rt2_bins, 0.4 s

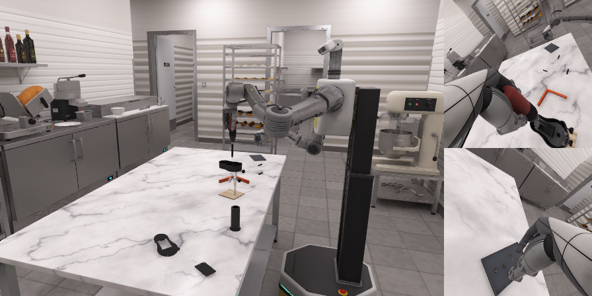R 519 -499 868, 1 -2 -100, 86 -51 2, 3, tips 17 37 122, 19 65 124, 7 47 80, -11 44 72. L 545 223 1133, 1 -5 -100, -50 86 -5, 26, tips 15 -30 134, 27 -75 136, 7 -70 135, -11 -68 131. Base. Camera 140 1751 1424, 28 -93 -24, -96 -29 0

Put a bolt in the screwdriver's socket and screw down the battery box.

0 133 81 97 132 129 61 247 128 128 128 128 128 128 128 128 128 128 128 128 128 128 123 128 128 128 229 129 128 128 128 128 128 128 128 128 128 128 128 128 128 128
